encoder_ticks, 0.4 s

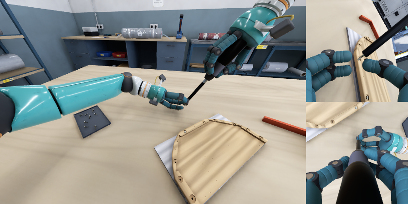R joints 75 45 -54 75 100 -83 -65, 530 -103 192, -9 44 -89, -25 86 45, 19, tips 0 -17 144, 12 19 146, -12 18 146. L joints 46 20 -33 57 111 -60 53, 516 -40 63, 3 -95 -31, -62 -26 74, 14, tips 0 16 129, 12 -15 131, -12 -15 130. Torso joints 485. Base. Head 12 36. Camera 194 18 297, 79 16 -59, 20 -98 0
2901,2562,1429,2899,3187,1105,1314,19,0,-17,144,12,19,146,-12,18,146,2574,2273,1670,2702,3306,1364,2650,14,0,16,129,12,-15,131,-12,-15,130,485,0,0,2048,2182,2458

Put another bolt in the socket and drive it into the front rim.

2905,2567,1433,2898,3192,1097,1312,4,0,10,129,12,-5,136,-12,-6,135,2574,2273,1669,2702,3306,1364,2650,14,0,16,129,12,-15,131,-12,-15,130,486,0,0,2048,2181,2458
